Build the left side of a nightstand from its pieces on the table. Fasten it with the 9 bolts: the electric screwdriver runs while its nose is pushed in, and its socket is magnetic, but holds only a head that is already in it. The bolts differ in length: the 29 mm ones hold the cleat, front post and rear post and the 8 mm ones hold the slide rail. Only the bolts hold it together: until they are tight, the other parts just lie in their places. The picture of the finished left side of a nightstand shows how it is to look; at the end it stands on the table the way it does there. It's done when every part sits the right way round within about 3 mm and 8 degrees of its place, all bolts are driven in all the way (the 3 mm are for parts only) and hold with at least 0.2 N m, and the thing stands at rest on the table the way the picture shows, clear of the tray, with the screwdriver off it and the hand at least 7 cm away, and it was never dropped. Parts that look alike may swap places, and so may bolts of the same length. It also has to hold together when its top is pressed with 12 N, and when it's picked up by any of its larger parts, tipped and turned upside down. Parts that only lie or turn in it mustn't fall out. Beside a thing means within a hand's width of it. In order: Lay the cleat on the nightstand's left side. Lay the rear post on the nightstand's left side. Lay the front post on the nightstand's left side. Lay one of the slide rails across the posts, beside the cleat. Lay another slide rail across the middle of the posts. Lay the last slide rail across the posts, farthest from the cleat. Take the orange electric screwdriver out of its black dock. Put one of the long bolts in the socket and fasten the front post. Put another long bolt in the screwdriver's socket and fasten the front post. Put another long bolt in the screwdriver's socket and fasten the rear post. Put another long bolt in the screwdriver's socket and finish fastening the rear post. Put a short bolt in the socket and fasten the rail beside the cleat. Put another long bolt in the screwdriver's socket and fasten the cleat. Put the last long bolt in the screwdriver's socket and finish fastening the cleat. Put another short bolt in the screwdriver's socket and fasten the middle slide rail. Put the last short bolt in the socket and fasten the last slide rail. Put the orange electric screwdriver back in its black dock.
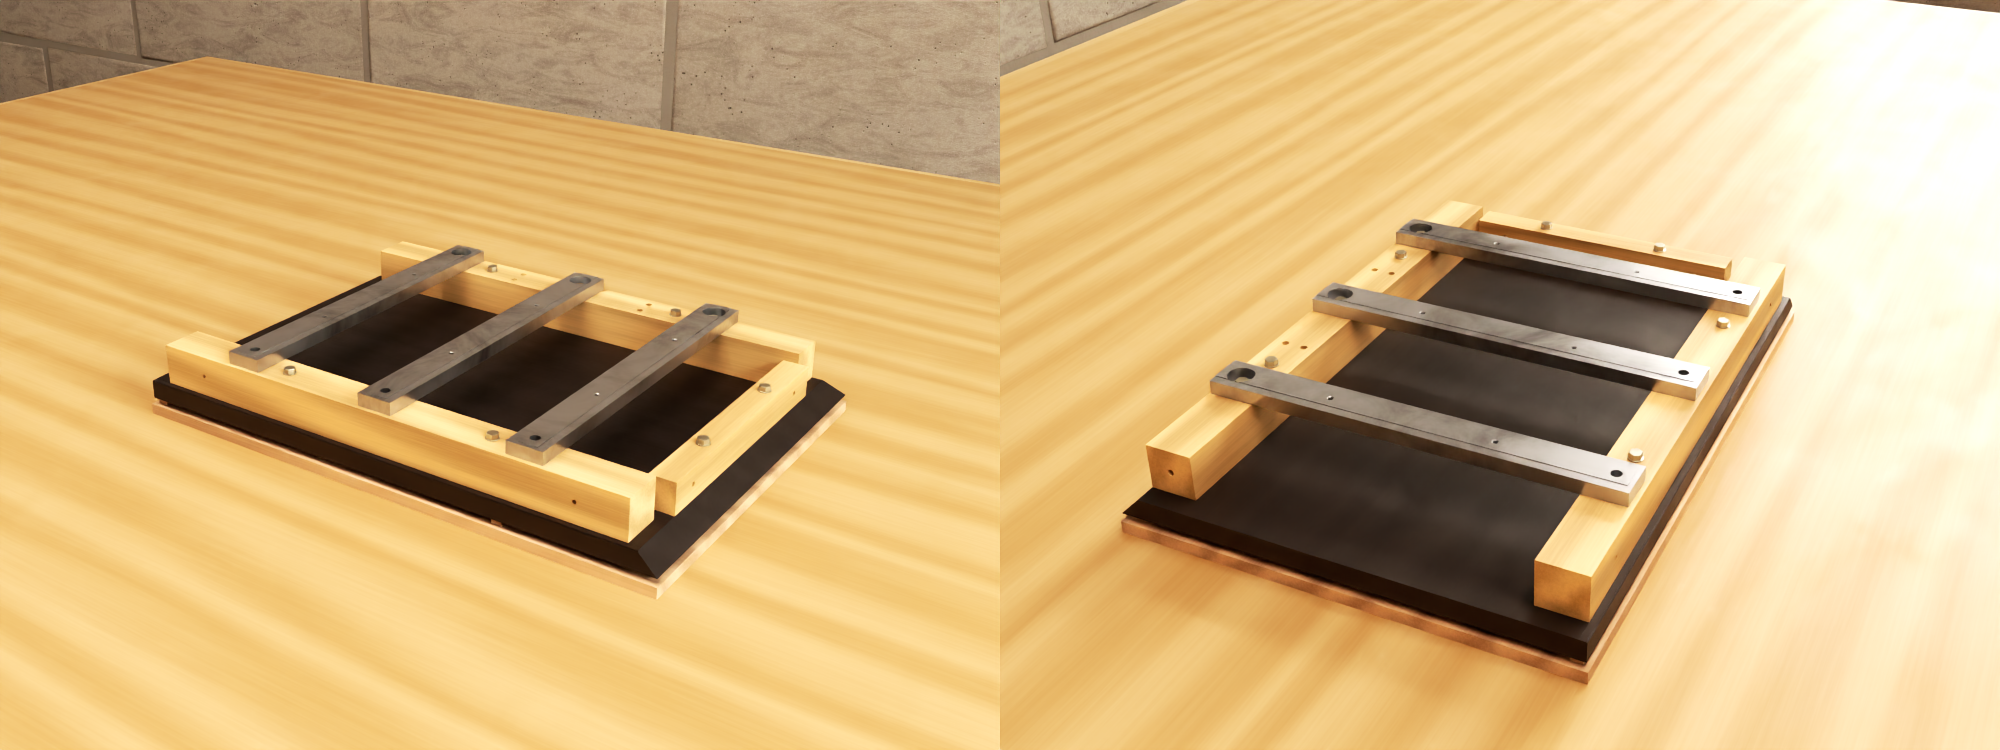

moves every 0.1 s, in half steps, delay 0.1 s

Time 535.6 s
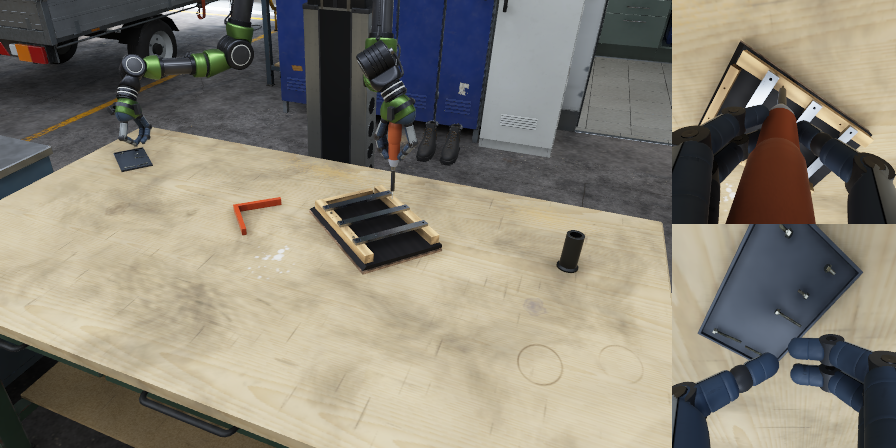C533 R340682654512599492536503593007t500487630i512512631m488512630e414626721 L536652569499600498581500442019t500516644i512479646m488482646e532625662

L503512503
L501512501
L501510501
L501508501
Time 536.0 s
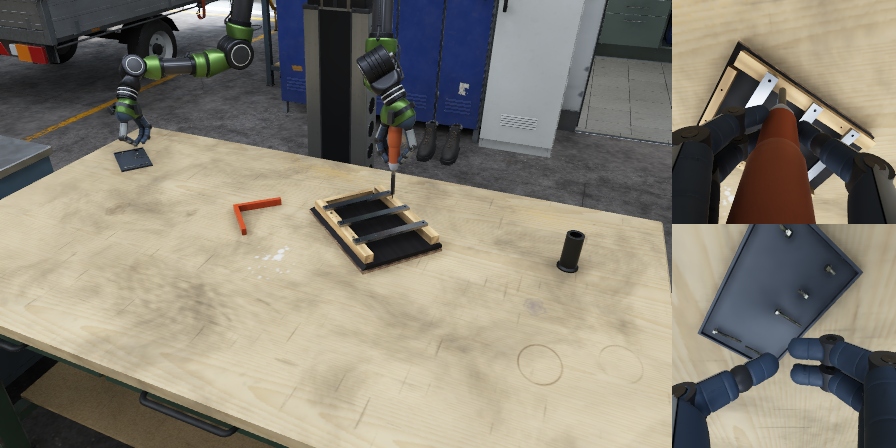C533 R340682654512599492536503593007t500487630i512512631m488512630e414626721 L536654569499600498581500442019t500516644i512479646m488482646e532625662

hold
L501502501
L500502503
L500504503
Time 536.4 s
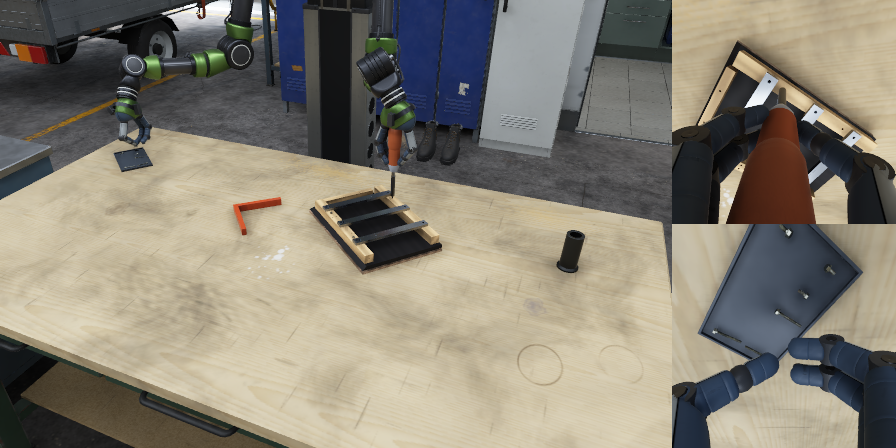C533 R340682654512599492536503593007t500487630i512512631m488512630e414626721 L536655569499600498581500442019t500516644i512479646m488482646e532625663

hold
L501504501
L501498501
hold
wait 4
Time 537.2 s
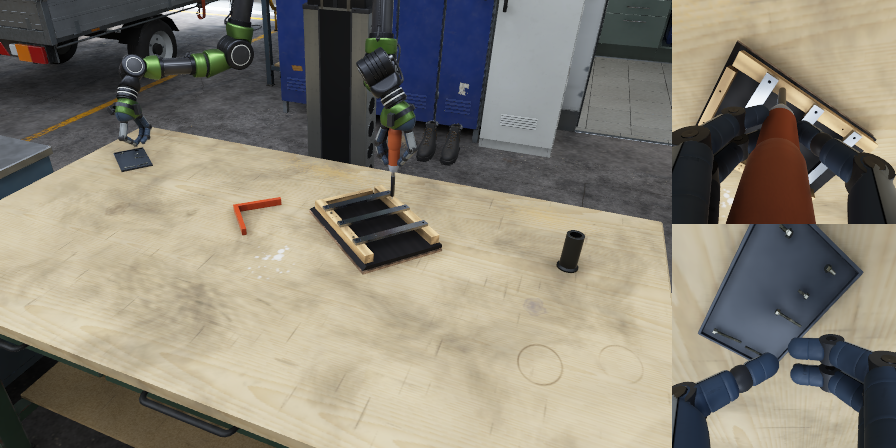C533 R340682654512599492536503593007t500487630i512512631m488512630e413626721 L536655569499600498581500442019t500516644i512479646m488482646e532625663

hold
hold
hold
L501500501
L501502501
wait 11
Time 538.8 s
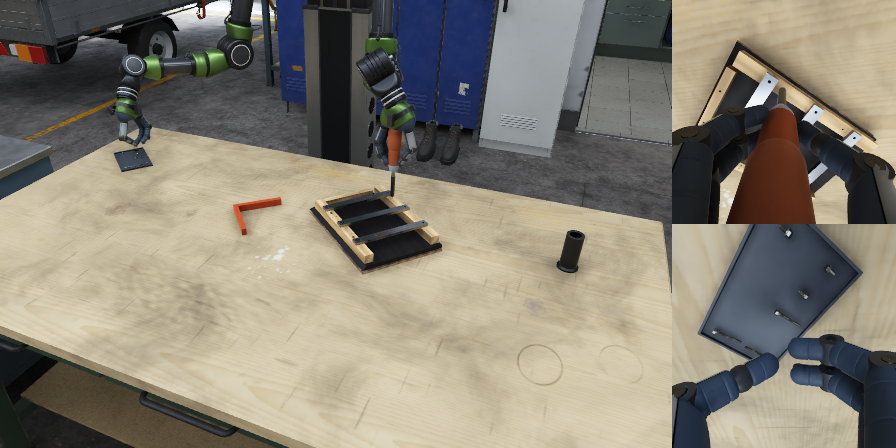C533 R340682654512599492536503593007t500487630i512512631m488512630e413626721 L536655569499600498581500442019t500516644i512479646m488482646e532625663

hold
L500506503t500488495i500511496m500509497
Lt500499500i500501500m500501500
Lt500501500i500499500m500499500
Lt500502500i500497500m500497500
